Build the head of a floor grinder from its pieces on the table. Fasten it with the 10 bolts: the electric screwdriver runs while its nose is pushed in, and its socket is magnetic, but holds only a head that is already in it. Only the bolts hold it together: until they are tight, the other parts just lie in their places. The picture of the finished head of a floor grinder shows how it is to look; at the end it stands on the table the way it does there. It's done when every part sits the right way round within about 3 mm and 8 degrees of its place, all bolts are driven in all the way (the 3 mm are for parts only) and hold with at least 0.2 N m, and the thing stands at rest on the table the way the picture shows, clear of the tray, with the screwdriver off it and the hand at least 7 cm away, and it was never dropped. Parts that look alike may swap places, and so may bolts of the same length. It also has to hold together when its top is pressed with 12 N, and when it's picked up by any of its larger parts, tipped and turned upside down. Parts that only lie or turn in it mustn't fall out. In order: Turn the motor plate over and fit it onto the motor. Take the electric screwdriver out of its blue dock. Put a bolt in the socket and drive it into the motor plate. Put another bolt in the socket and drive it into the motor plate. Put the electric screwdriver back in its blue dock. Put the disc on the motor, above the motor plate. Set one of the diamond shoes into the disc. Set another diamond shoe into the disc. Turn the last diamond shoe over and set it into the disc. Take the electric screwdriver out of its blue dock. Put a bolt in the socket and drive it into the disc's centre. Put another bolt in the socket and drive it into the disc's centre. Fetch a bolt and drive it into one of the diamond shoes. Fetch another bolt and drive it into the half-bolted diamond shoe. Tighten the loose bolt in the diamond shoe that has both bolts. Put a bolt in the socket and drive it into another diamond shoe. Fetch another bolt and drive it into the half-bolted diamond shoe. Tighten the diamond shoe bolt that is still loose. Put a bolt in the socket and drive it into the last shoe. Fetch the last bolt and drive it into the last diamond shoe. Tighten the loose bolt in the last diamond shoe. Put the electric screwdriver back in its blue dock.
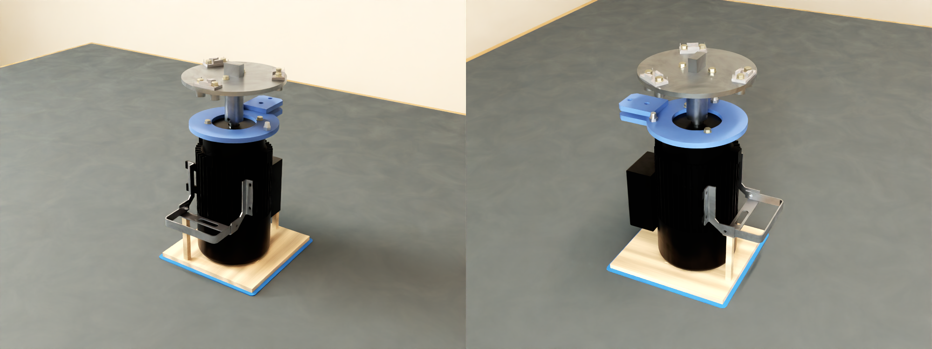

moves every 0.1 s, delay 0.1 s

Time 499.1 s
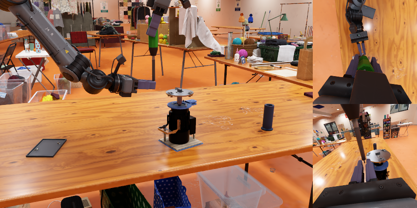C516 R498564522588516545546497411011e396485482 L495521520466594497490499599037e585444553

R496502498
R491503496
R483506493500500501500
R475509492499500503504 L501499500
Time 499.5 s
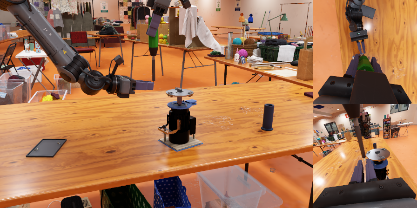C516 R495565521588517545546497411011e395484482 L495521520466594497489499599037e585444553

R468512493498499508500 L504499501
R465514494497499513500 L508499502
R466514493496500516500 L516499504
R467515495496500517497 L524499507
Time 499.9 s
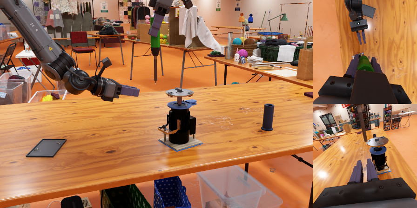C516 R481571518584531545547501412015e388479480 L498521521466594497490500599037e586444555

R468515495496500517500e489481487 L532499510e520491529
R467514495496500518500 L537499511
R468513494496500518508 L535499510
R467514495496500517500 L529501509
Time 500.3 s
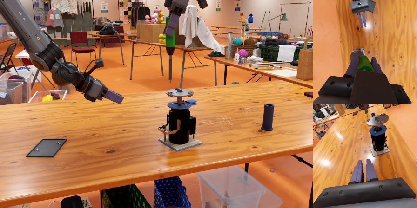C516 R466577515572555542545508411012e382471474 L512521525466594497489500599037e595441567

R467514494495501517500 L520506506
R467514494495501518500 L512510503
R466514494495501518500 L505510501
R466513493495501517500 L502508501
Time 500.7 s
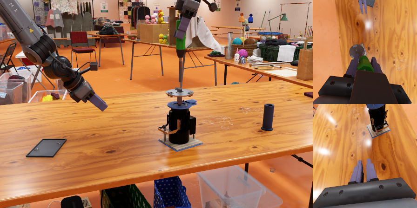C516 R451583513555575536541513410013e378465472 L520524527466594497490499599037e598440577

R466513494495502517500
R467513494494502517500 L500501500
R467512494494502517500
R466512493494502517500
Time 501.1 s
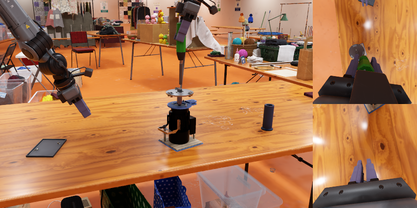C516 R436589510534590528535515407013e376462472 L520526528466594497490500599037e598441577

R466512494493502517500
R466511494493502517500
R466511494493503517500
R466511493492503517500
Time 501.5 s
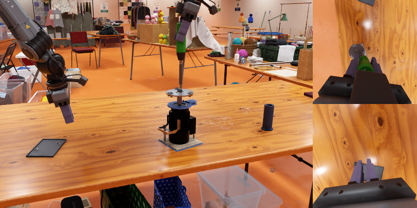C516 R420594507510598517527514405013e376462472 L520526528466594497490499599037e598441577

R466510493492502517500
R465510493492502516504
R466510493492503516500
R465511494492503516500e512513502
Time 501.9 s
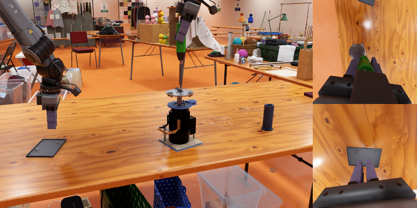C516 R404599504486599505521508402013e378465473 L520526527466594497490499599037e598441577

R466516494492502514500
R468522494494501511495
R476526497497501507500
R487528498499500502493
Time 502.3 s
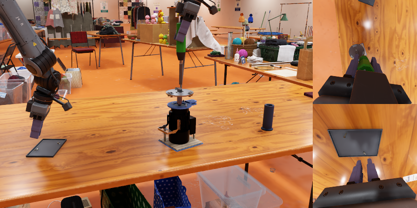C516 R390607502467594496517502401017e383472475 L520526528466594497490499599037e598441577

R495522499 L501499500
R499513500500500500500
R501506499
hold
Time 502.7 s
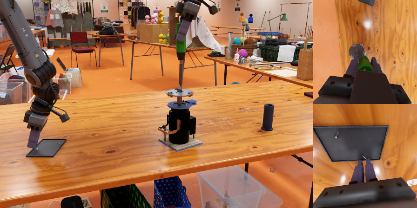C516 R387615501466594496517501401010e387479479 L520526528466594497490499599037e598441577

hold
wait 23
L500500500
hold
L499501500
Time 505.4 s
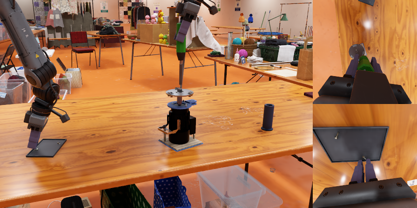C516 R388615501466594496517501401010e388479479 L520526528466594497490499599037e598441577

hold
L500500500
L501500500
L501501500
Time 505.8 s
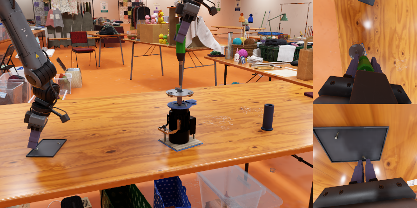C516 R388615501466594496517501401010e388479479 L520527528466594497490499599037e598442577

L500502500
hold
hold
hold
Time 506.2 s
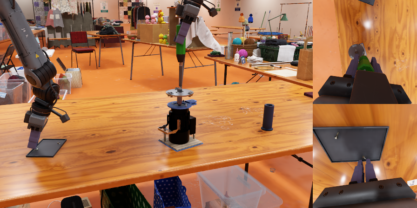C516 R388615501466594496517501401010e388479479 L520528528466594497489499599037e598442577

hold
hold
hold
L500500500
L501501500
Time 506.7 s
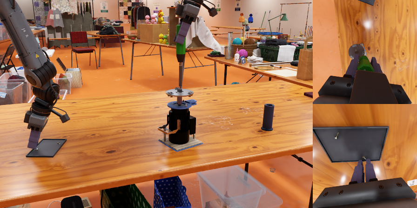C516 R388615501466594496517501401010e388479479 L520528528466594497490499599037e598442577

L501501500
L500501499
L500501499
hold
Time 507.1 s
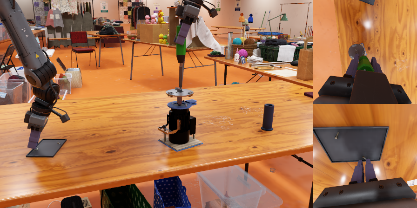C516 R388615501466594496517501401010e388479479 L520529527466594497490499599037e598443577

hold
L500500500
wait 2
Le500497499
L500502500
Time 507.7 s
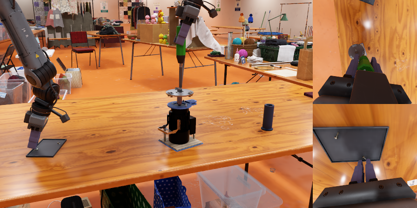C516 R388615501466594496517501401010e388479479 L520529527466594497490499599037e598443577

L500503500
L500504500
L500504500
hold
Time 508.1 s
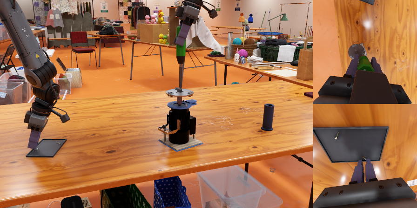C516 R388615501466594496517501401010e388479480 L520529527466594497490499599037e598442577

L500503500
hold
L500503500
hold
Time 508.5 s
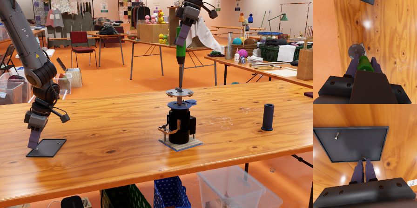C516 R388615501466594496517501401010e388479480 L520530527466594497490499599037e597443577

L500503501
hold
hold
L500500500
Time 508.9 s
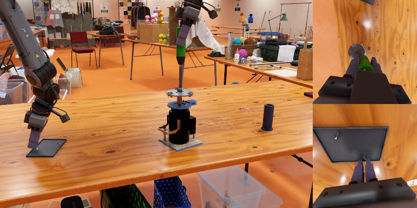C516 R388615501466594496517501401010e388479480 L520530527466594497490499599037e598443577

L500499500
L500500500
hold
hold
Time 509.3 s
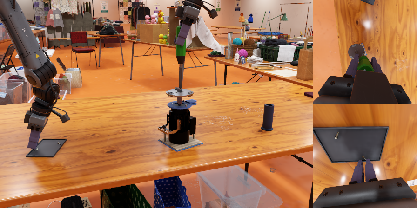C516 R388615501466594496517501401010e388479480 L520529527466594497490499599037e598443577

hold
hold
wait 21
R499502500
R499504499 L500503500
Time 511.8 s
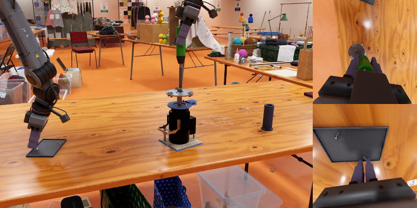C516 R388615501466594496517501401010e388479480 L520529527466594497490499599037e598442577

R499503500 L500504500
R499502500 L500504500
R499502499
R500502499
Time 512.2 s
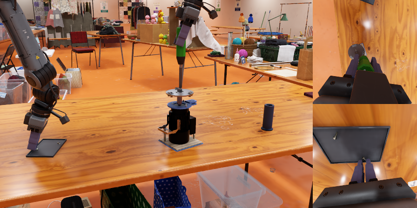C516 R387617501466594496517501401010e388480480 L520530527466594497489499599037e598443577

hold
hold
R500500501500500500497
R500501500500500500504
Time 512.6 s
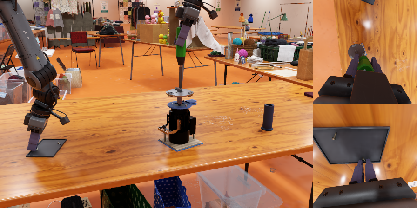C516 R387617501466594496517501401010e389480481 L520530527466594497490499599037e597443577

R500501500
hold
hold
hold
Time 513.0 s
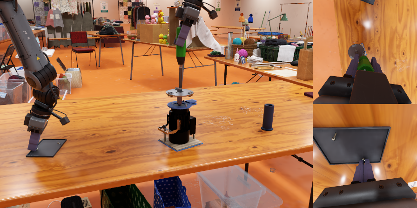C516 R387618501466594496517501401004e389481481 L520530527466594497489499599037e597443577

hold
L500503500
hold
hold
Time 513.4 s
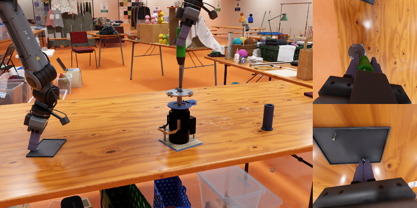C516 R387618501466594496517501401004e389481481 L520530527466594497489499599037e597443577

L500502501
R502500500500500498500
R504500501500500497500
R504500501500500496500 L500503500
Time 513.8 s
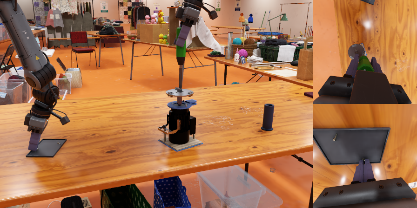C516 R388618501468595496517501401004e389480481 L520530528466594497489499599037e598443577

R504501501501499496500
R504501500501499496500
R505500500500500496500
R504500500500500496500
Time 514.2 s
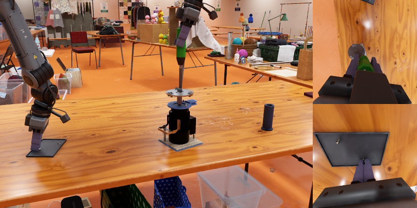C516 R390618501474596496517501402004e387479480 L520530527466594497489499599037e597443577

R504501500501500496500
R504501501501500496500
R505501501501500495500 L500503500
R503501501502500490500
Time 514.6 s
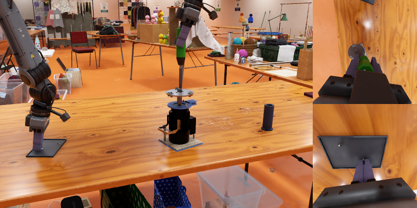C516 R392618502480598497518501402004e386478480 L520530527466594497489499599037e597443577

R501501500502501486500
R499501500501500490500
hold
R502502500500500499500
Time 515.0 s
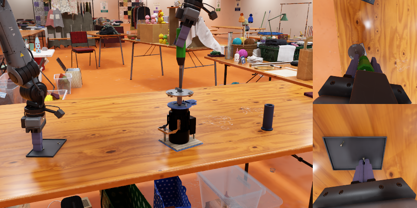C516 R393619502495600499517500402004e382476480 L520531527466594497489499599037e597443577

hold
R500501500
hold
R500501500500500500495
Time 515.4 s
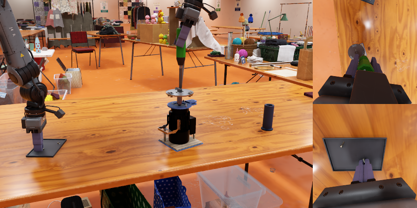C516 R393619502495600499517500402004e382477481 L520531527466594497489499599037e597443577

L500503500
hold
hold
hold
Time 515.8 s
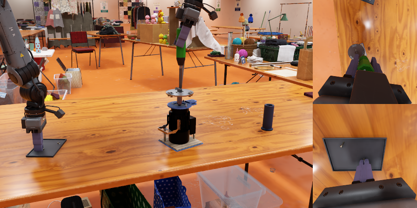C516 R393619502495600499517500402001e382477481 L520531527466594497489499599037e597443577

hold
hold
hold
hold
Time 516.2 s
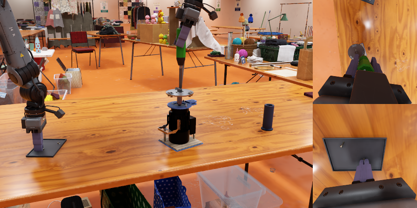C516 R393619502495600499517500402001e382477481 L520531527466594497489499599037e597443577

hold
hold
hold
L500499501
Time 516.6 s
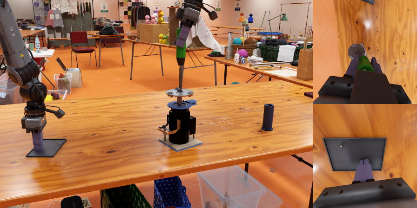C516 R393619502495600499517500402001e382477481 L520531527466594497489499599037e597443577

L500496501
L500494500
L499491500
L495491499
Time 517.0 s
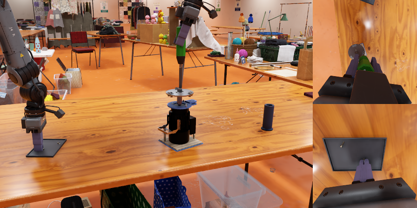C516 R393619502495600499517500402001e382477481 L520529527466594497489500599037e598443577

L491495499
L491498499
L494499500
L497500500
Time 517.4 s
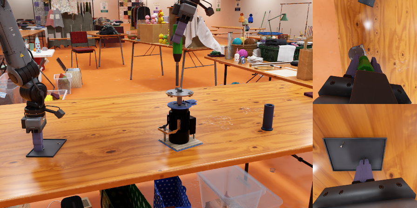C516 R393619502495600499517500402001e382477481 L517527527466594497490499599037e597443575

L499501500
L500502500
hold
L500501500
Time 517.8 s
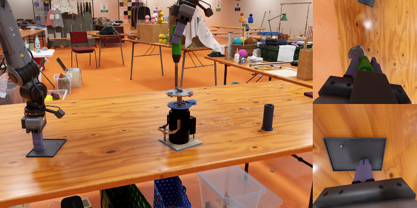C516 R393619502495600499517500402001e382477481 L516528527466594497489499599037e596443574

hold
L500501500
hold
L501501500
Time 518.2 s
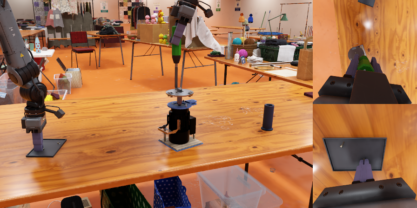C516 R393619502495600499517500402001e382477481 L516529527466594497489499599037e596444574

hold
hold
L500501500
hold
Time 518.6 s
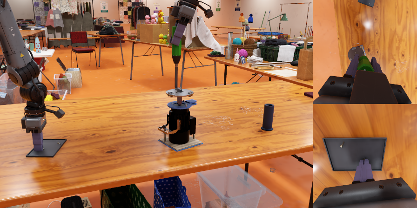C516 R393619502495600499517500402001e382477481 L516529527466594497490499599037e596444574

hold
hold
L500499501
L500497501
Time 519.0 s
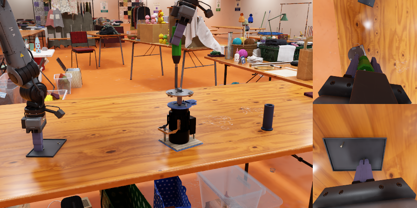C516 R393619502495600499517500402001e382477481 L516529527466594497489499599037e596444574

hold
L500499500
L500500500
L500500500
